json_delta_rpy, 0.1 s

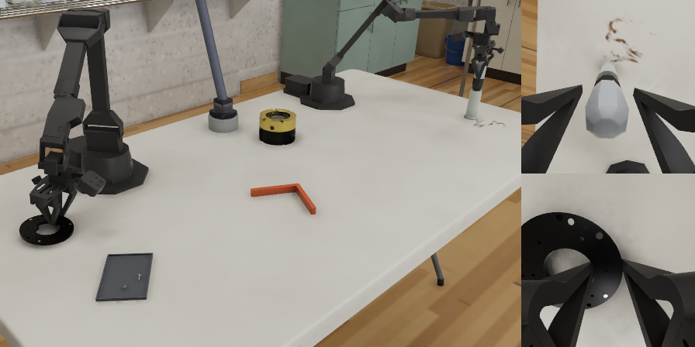R 194 -684 16, -12 -6 -99, -51 86 0, 31. L 522 718 163, 2 2 -100, 25 -97 -1, 60. Camera 1310 -1138 703, -63 63 -45, 70 71 2

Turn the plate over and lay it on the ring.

{"right": {"position": {"x": -1.1, "y": 1.8, "z": 1.0}, "rotation": {"roll": 0.6, "pitch": 0.4, "yaw": -0.1}, "grip": 0.41}, "left": {"position": {"x": -2.4, "y": -1.2, "z": -0.1}, "rotation": {"roll": -0.1, "pitch": 0.2, "yaw": 0.0}}}
